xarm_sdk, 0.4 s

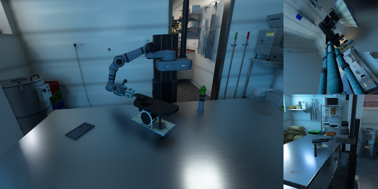R 351 -323 144, 72 69 0, 0 0 -100, 32. Base. Camera 1290 -282 512, -93 2 -37, 4 100 -5
arm.set_servo_cartesian([350.8, -322.7, 143.5, -89.9, -0.1, -46.0])
arm.set_gripper_position(214)
base.move(0.0, 0.0, 0.0)

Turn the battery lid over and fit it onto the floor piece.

arm.set_servo_cartesian([357.3, -316.6, 143.7, -89.9, -0.1, -46.0])
